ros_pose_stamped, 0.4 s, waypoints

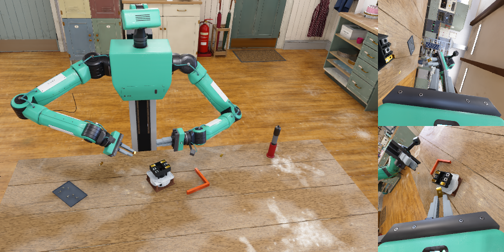R 502 -78 197, 1 78 -63, 80 -38 -47, 10. L 504 58 248, 18 -98 2, 5 3 100, 10. Base. Camera 1636 -33 1166, -80 16 -58, 16 99 5
right_pose: {position: {x: 0.5022, y: -0.0782, z: 0.1970}, orientation: {x: -0.808, y: -0.401, z: -0.196, w: 0.386}}
right_gripper: {position: 0.0103}
left_pose: {position: {x: 0.5041, y: 0.0576, z: 0.2482}, orientation: {x: 0.693, y: 0.082, z: 0.047, w: 0.714}}
left_gripper: {position: 0.0102}
base: {forward: 0.0000, left: 0.0000, turn_left: 0.000}

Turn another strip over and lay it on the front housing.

right_pose: {position: {x: 0.5155, y: -0.0502, z: 0.2313}, orientation: {x: -0.626, y: -0.532, z: -0.372, w: 0.433}}
right_gripper: {position: 0.0077}
left_pose: {position: {x: 0.5051, y: 0.0481, z: 0.2488}, orientation: {x: 0.685, y: 0.084, z: 0.051, w: 0.722}}
